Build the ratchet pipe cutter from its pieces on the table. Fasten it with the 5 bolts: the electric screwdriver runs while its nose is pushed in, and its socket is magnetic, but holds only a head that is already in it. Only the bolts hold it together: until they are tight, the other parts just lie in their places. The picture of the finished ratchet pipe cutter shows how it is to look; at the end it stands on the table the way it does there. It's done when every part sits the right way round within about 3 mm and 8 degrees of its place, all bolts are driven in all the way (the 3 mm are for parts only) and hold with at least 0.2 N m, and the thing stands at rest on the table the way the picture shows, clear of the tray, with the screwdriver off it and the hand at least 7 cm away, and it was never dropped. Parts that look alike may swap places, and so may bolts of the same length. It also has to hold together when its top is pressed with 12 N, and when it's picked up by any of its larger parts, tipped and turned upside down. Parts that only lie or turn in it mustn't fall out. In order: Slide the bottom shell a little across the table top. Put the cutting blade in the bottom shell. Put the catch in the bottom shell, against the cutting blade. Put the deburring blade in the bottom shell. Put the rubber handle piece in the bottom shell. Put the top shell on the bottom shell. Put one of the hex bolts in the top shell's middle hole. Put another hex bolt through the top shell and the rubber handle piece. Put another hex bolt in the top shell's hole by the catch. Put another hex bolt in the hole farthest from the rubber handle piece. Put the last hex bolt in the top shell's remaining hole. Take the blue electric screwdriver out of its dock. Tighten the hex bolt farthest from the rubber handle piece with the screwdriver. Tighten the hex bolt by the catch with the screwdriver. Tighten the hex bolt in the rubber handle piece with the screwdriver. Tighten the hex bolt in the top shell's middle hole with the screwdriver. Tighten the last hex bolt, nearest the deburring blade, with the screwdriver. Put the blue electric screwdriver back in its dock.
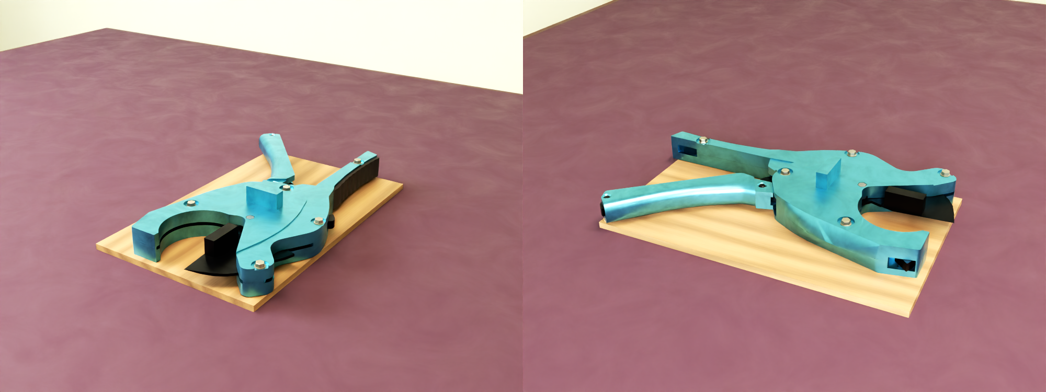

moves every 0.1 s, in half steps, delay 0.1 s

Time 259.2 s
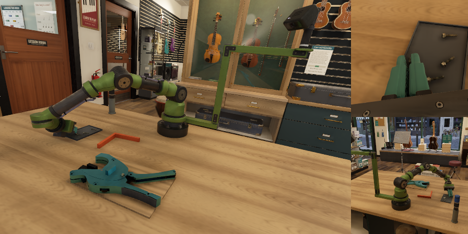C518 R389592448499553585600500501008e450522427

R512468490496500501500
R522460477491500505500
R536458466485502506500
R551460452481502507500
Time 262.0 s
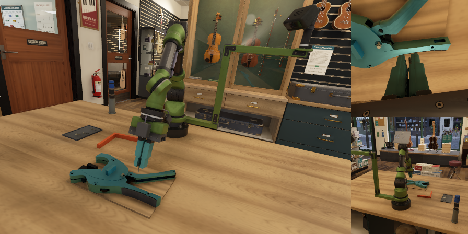C518 R487575356485594468593503464008e504476436

R527532472488502500500
R513526486494502501500
R505518495
R500508500
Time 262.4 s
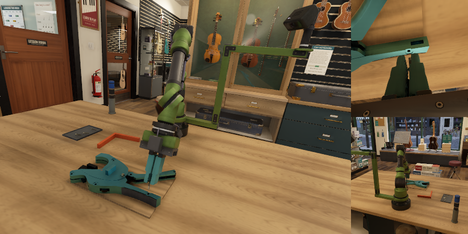C518 R492581351484591461593500463008e507479432

R500504502
hold
R500500500
hold
hold
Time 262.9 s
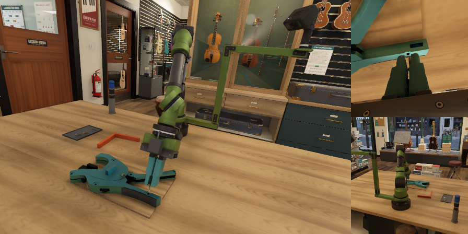C518 R492582351484591461593500463008e507479432

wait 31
R500504500
R498508500498500500500
R498512502
R498512502
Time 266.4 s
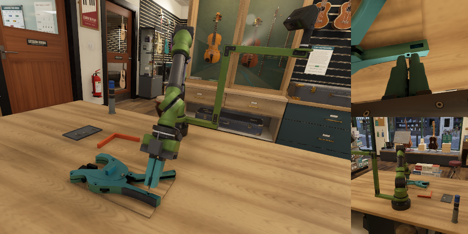C518 R492583351484591461593500463008e507479431

R500510502
R500508500
R500506500
R500504500
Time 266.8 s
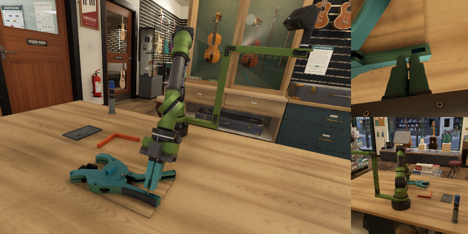C518 R492585351484591461593500463008e507480430

R500502500
hold
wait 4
R500500500500502500514
R500500500500502500508
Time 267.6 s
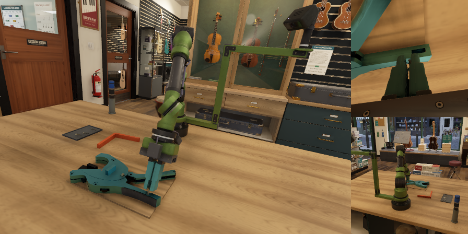C518 R492585351484591461593500463008e507480430

hold
hold
hold
hold
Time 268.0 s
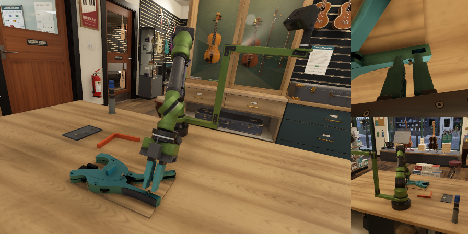C518 R492585351484591461592500462016e507480430

hold
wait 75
R500498500
R500492500
R500482502500502498500
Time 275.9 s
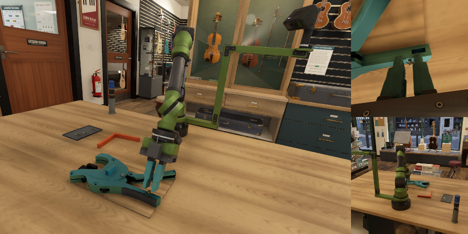C518 R492585351484591461592500462016e507480430

R496470510499506496500
R490464521499516492500
R484466536498528488500
R478472549497542481500
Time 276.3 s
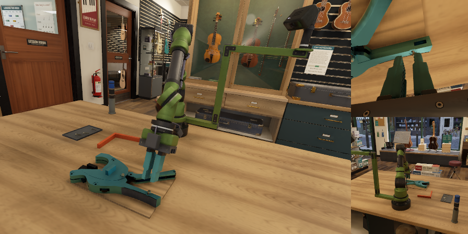C518 R491579354485591461589495454016e506477434

R472478560498552477500
R468482568498560473500
R468488570498562473500
R466492567498562475500
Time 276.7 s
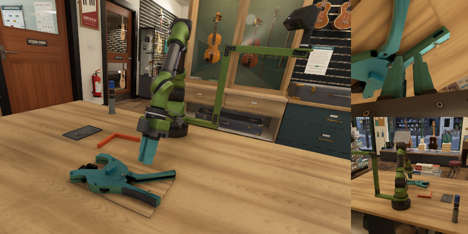C518 R484574369487593466557479421016e505470447

R466494567498560475500
R464494567498560475500
R463494565498562477500
R463494565500562478500
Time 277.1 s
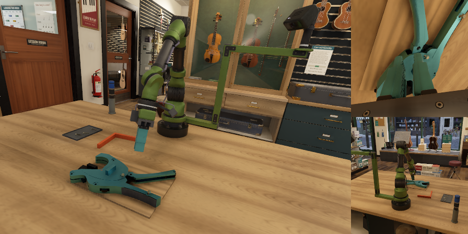C518 R477573381489594469519471406016e503468453

R463496565502562478500
R461496564502562478500
R461496562501562480500
R461498562501564480500
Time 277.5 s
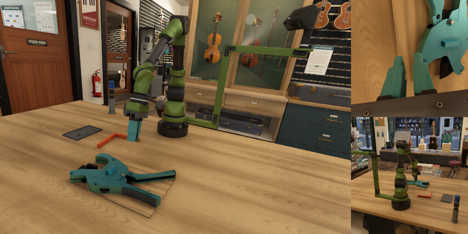C518 R469571395491596474470472409016e502466461

R459500560501564482500
R458502560501564482500
R456502557503564482500
R456502557503564484500
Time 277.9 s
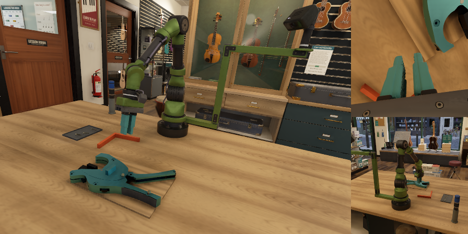C518 R459571409494597479424481438016e501465467

R452502557503564484500
R450504556503564484500
R449504552504564487500
R449504552504564487500
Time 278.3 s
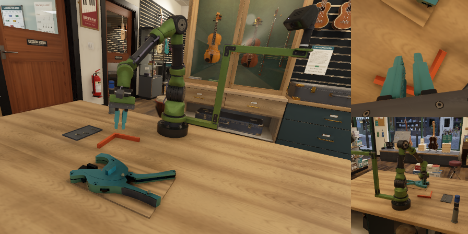C518 R450572420496598482404491474016e499465467

R447502552504564487500
R447504552504564487500
R447506550506564489500
R445508550506564489500
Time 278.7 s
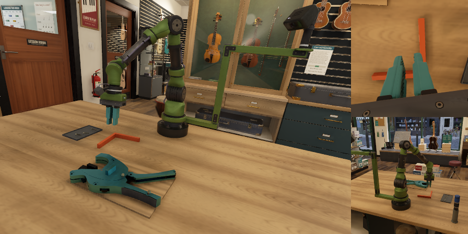C518 R438573431499599487402501521016e495466463

R441510547506564491500
R441510547508564491500
R441510547508566491500
R439512547507566493500
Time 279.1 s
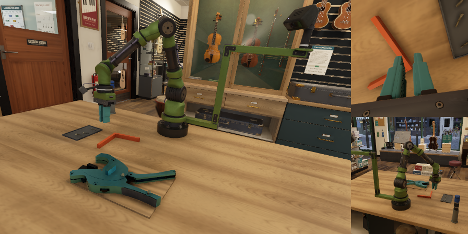C518 R424575443502600492428507569016e486471452

R439512547507564493500
R440514545507564493500
R438516542507566495500
R440518541509564497500
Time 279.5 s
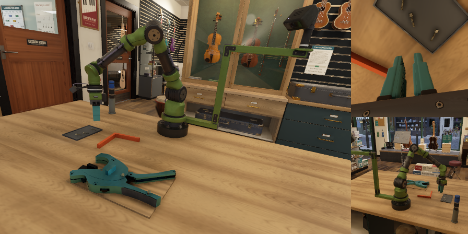C518 R411578452504600496469505595016e475479443

R445518537509556497500
R454516531507546497500
R468514523504532499500
R482508513502520500500
